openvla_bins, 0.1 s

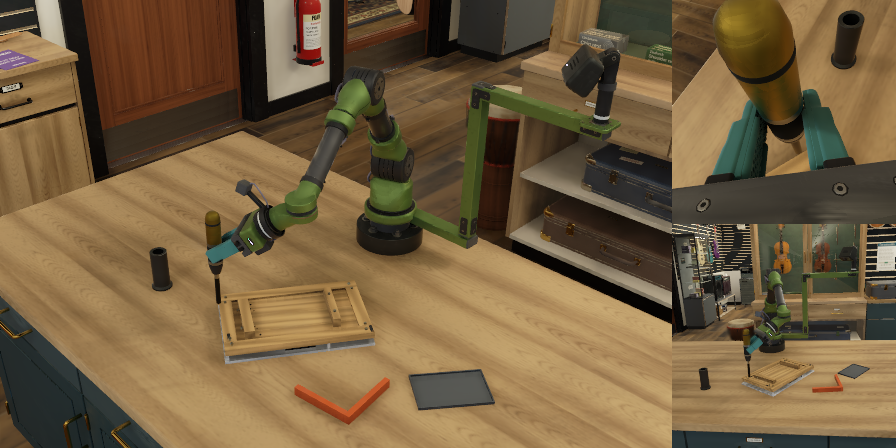R -244 54 1634, -81 40 42, 20 -49 85, 31. Camera 1051, 0 -87 -50

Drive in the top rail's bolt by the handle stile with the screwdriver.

131 135 116 127 131 130 1
